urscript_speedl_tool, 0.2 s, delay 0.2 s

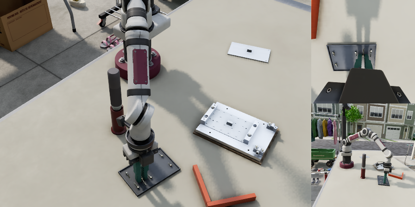R -31 806 558, 0 100 0, -86 0 -51, 8. Camera 821, 1 69 72, 100 -1 0

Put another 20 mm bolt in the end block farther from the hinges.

speedl(in_tool([0.000, 0.000, -0.010, 0.00, 0.00, 0.00]), a=5)
rq_move(255)
